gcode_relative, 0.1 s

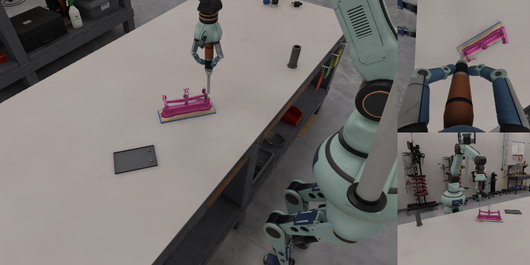R 507 41 248, 0 0 -100, 99 -14 0, 23, tips 0 -25 144, 15 7 142, -15 7 142. Base. Camera -11 782 836, 41 -55 -73, -80 -60 -1

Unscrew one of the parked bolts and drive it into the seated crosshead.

G91 G1 X-0.1 Y-0.6 Z-1.6 A0.0 B0.1 C-7.4 S7.4
